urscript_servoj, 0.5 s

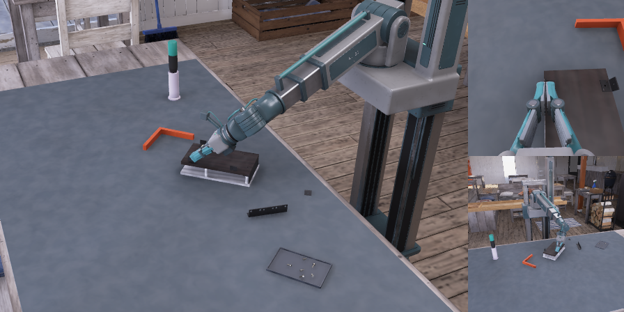R joints -14 72 61 59 -51 -53 -99, 708 22 75, 55 -50 -67, -67 -74 0, 1. Torso joints 680. Base. Camera 1324 1510 1097, -38 -75 -54, -90 44 2
servoj([-0.2462, 1.2525, 0.061, 0.059, -0.8837, -0.9313, -1.7236])
rq_move(254)
set_torso([0.680])
set_base([0.000, 0.000, 0.0000])

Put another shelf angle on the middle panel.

servoj([-0.2453, 1.2475, 0.061, 0.060, -0.8856, -0.9287, -1.7206])
rq_move(255)
